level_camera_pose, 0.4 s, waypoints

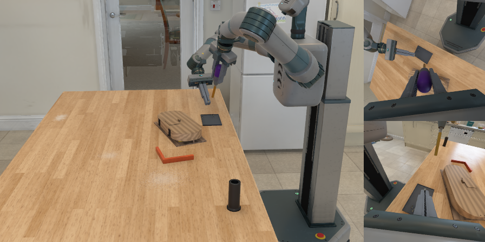R 123 710 2093, 23 61 -76, -96 0 -29, 2. L 156 531 1908, -12 89 43, 59 41 -69, 34. Base. Camera 1562, 0 36 93, 100 1 0
R531677773523561424404500471002 L539633727488589543559541431034 B500500500

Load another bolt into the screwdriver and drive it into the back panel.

R531677773523561424404500471003 L537637747486587548559546434028
